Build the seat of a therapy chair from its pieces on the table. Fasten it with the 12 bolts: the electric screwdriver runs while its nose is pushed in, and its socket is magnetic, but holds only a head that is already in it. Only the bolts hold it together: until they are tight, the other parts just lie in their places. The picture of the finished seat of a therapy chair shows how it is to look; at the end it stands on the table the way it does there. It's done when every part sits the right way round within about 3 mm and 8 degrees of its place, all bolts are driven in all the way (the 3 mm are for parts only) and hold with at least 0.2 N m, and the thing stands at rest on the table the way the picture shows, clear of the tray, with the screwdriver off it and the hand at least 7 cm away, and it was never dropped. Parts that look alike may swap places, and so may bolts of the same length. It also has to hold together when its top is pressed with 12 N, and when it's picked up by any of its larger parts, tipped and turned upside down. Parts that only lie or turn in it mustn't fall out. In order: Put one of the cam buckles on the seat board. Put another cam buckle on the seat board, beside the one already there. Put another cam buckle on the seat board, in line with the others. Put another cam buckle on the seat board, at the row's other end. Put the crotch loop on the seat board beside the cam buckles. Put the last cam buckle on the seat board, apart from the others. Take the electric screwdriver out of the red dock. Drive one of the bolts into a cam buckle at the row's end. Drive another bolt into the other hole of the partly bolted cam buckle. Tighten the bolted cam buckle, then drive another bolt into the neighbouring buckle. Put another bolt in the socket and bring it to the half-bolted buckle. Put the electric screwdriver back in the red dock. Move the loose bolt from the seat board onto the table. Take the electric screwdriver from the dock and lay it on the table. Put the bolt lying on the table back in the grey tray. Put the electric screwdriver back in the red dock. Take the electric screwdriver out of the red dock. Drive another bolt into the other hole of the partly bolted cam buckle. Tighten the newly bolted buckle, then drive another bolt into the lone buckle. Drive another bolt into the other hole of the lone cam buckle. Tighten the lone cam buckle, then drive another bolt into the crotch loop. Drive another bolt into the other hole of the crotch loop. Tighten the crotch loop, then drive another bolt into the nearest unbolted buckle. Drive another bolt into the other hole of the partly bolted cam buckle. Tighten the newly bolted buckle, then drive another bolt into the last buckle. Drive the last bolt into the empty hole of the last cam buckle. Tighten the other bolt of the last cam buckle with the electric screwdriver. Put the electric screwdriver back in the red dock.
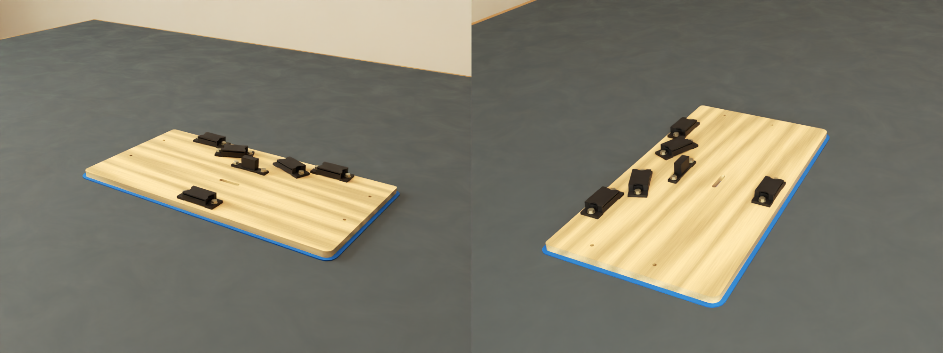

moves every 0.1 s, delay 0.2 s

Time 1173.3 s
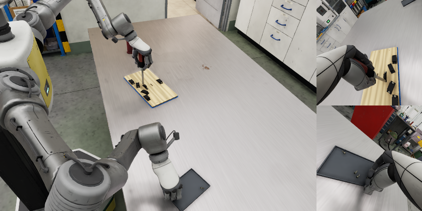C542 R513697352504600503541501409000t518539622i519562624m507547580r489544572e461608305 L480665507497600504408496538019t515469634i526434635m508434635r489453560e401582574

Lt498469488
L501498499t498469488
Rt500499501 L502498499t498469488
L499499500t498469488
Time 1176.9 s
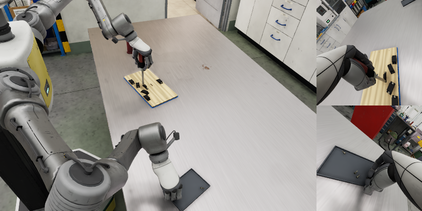C542 R513697352504600503541501409000t518539622i519561624m507547580r489544572e461608305 L480666506497600504408496538019t515469634i526434635m508434635r489453560e401583575

Rt501504500 Lt499469488
Rt500501500i499500500 L501500499t499469488
Rt500503499i500498499m500500499r500500498 Lt499469488
Rt500504498i500496498m500500496r500500497 L498499500t499469488
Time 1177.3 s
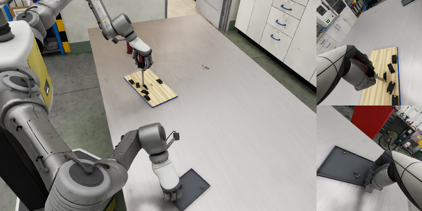C542 R513697352504600503541501409000t518544623i520556623m507547580r489544572e461608305 L480666507497600504408496538019t515469634i526434635m508434635r489453560e401583575

Rt500504498r500500497 L497499501t499469488
Rm500500496r500500497 L500499500t499469488
Rm500500497r500500497 Lt499469488
Rm500500497r500500497 L499499501t499469488
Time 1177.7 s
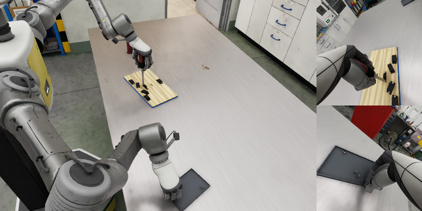C542 R513698352504600503541501409000t519544622i520555623m507547576r489544569e461608305 L480666506497600504408496538019t515469634i526434635m508434635r489453560e401583575

Rt500504499m500500497r500500497 Lt499469488
Rm500500497r500501497 L501500500t499469488
Rm500500497r500501497 L501500499t499469488
Rm500501498 L497500500t499469488
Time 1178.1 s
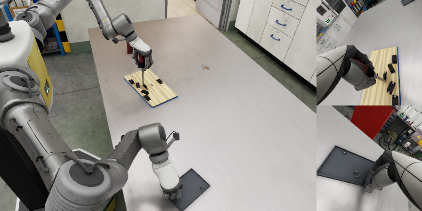C542 R513698352504600503541501409000t519543622i520555623m507547573r489544565e461608305 L480666507497600504408496538019t515469634i526434635m508434635r489453560e401583575

Rr500501499 Lt499469488
L500500499t499469488
Lt499469488
Rt500504498 L499499500t499469488
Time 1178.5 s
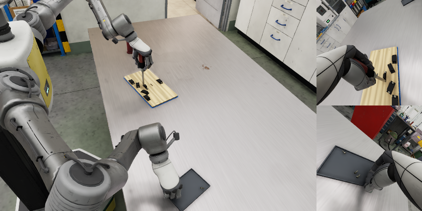C542 R513698352504600503541501409000t519544622i520555623m507548570r489545562e461608305 L480666507497600504408496538019t515469634i526434635m508434635r489453560e401584575

Rt500504499 Lt499469488
Rt500504499 Lt499469488
Rt500504499 Lt499469488
Rt500504499 Lt500469488
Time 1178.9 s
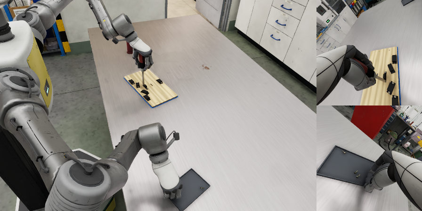C542 R513698352504600503541501409000t519544622i520555623m507548570r489546562e461608305 L480666506497600504408496538019t515469634i526434635m508434635r489453560e401584575

Rt500504498 Lt500469488
Rt500504498 Lt500469488
Rt500504499 Lt500469488
Rt500504499 Lt500469488
Rt500504499 Lt500469488
Rt500504499 Lt500469488
Rt500504499 L499501500t500469488
Rt500504498 L499503500t500469488
Rt500504498 L499505500t500469488
Rt500504498 L499505500t500469488
